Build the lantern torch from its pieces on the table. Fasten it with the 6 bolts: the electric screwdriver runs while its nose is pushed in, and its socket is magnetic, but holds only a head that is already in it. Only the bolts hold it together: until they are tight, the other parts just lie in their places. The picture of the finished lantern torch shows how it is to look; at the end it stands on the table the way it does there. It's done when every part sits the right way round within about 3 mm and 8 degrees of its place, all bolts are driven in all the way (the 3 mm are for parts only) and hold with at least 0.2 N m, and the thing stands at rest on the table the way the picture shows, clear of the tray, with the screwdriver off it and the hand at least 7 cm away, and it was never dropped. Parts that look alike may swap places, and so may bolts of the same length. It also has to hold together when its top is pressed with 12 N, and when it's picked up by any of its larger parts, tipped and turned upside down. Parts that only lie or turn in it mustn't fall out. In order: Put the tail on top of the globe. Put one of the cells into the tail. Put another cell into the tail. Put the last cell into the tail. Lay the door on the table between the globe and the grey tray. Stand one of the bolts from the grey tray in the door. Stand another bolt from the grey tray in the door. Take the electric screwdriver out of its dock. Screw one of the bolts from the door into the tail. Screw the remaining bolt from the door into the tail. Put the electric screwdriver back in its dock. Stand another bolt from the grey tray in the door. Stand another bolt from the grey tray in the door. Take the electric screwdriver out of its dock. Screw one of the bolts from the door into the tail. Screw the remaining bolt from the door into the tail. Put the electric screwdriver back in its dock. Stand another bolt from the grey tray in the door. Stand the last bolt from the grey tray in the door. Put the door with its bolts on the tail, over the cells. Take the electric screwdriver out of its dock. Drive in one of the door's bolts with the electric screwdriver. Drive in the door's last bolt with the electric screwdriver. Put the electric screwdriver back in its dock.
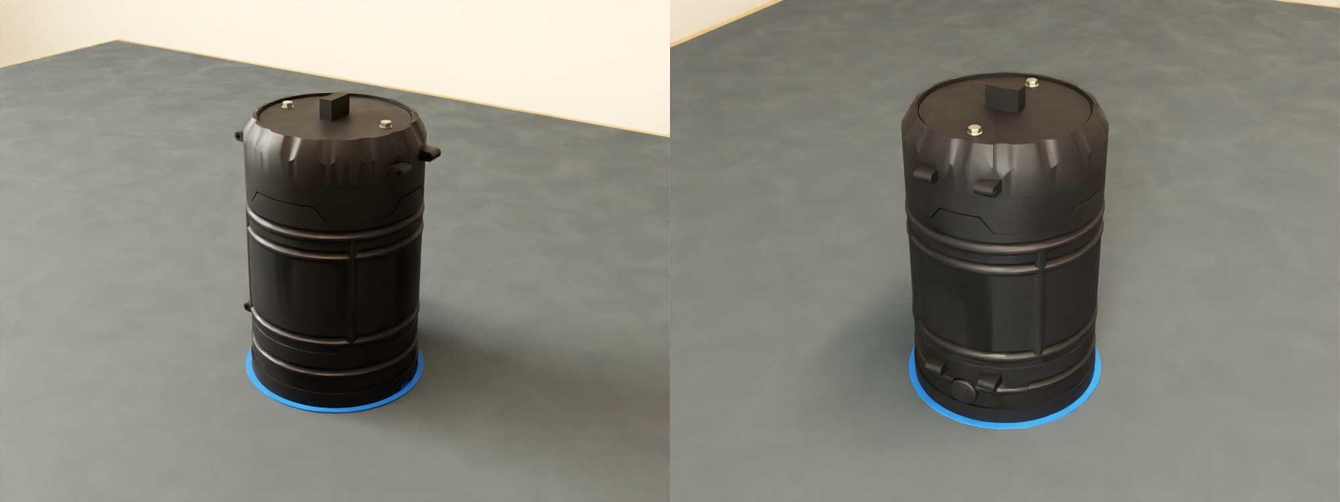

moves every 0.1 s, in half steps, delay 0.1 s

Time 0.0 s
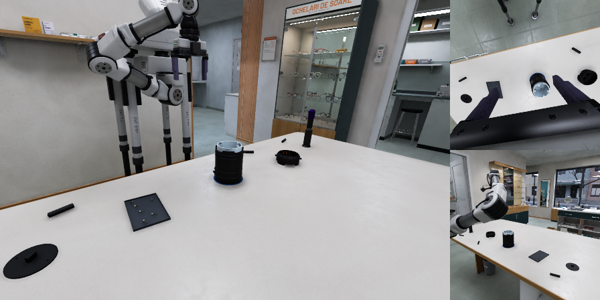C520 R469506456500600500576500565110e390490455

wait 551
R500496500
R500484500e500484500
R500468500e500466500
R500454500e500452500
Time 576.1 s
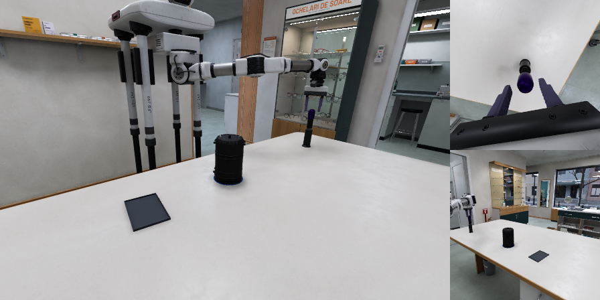C520 R622546539500600500406500533056e536490513

R499558498
R499550498
R500536500
R498518501
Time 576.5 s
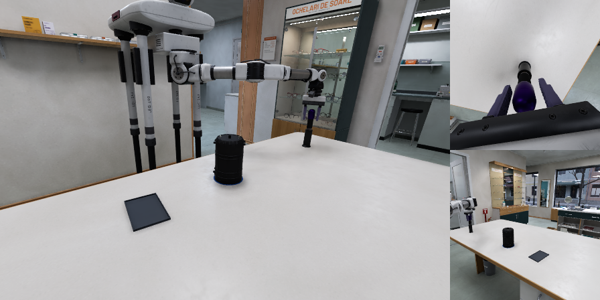C520 R622558539500600500406500533056e536497511

hold
hold
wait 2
R500500500500500500460
R500500500500500500460
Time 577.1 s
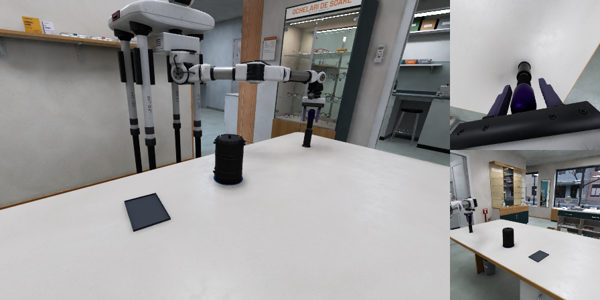C520 R622559539500600500406500533056e536498510

R500500500500500500460
hold
hold
R500500500500500500460
hold
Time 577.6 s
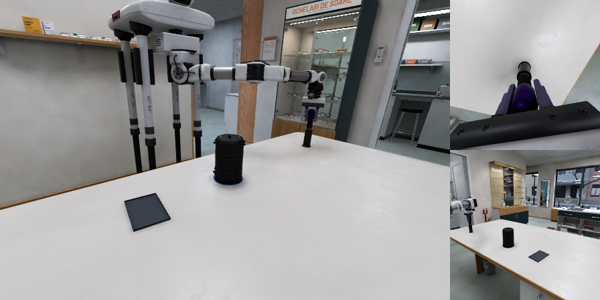C520 R622559539500600500406500533036e536498510

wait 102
R500486500
R500466500
R500434500
R500408503
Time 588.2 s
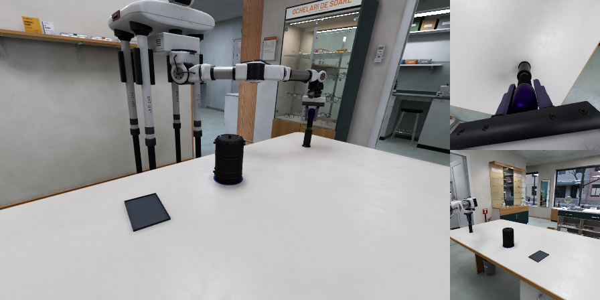C520 R622556539500600500406500533036e536496511

R500396500
R499396496
R487408472
R471422441500500497500
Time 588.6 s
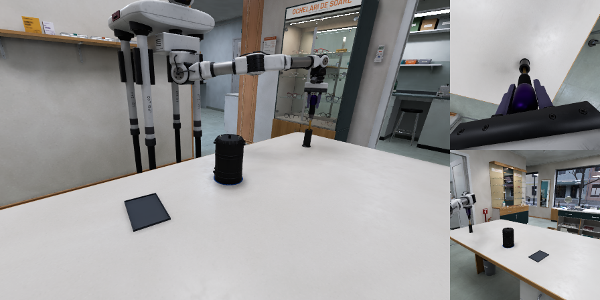C520 R622537539500600500406500533036e536487513

R460434416
R456436414
R454436418499500498500e458474426
R454436421
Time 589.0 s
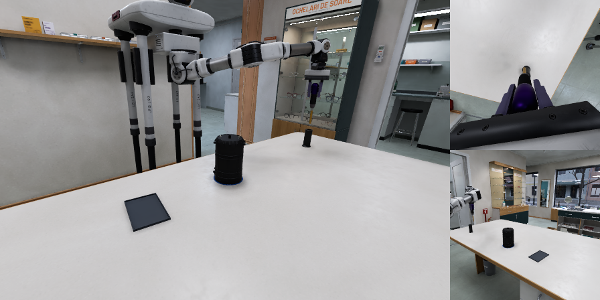C520 R615523525502600500406502533036e529479498

R451440418499502498500
R450440417
R443446417500500497500
R438450418
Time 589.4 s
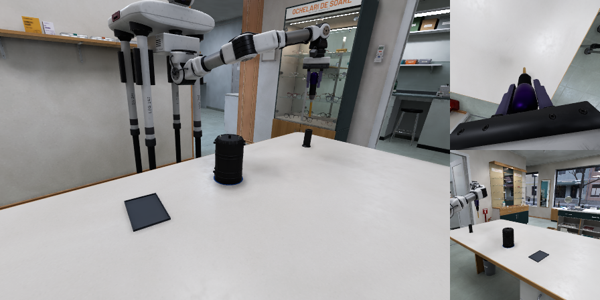C520 R605510509503600499406503534036e519473485

R431456419
R430462421499500498500
R430470421
R428478422500500497500
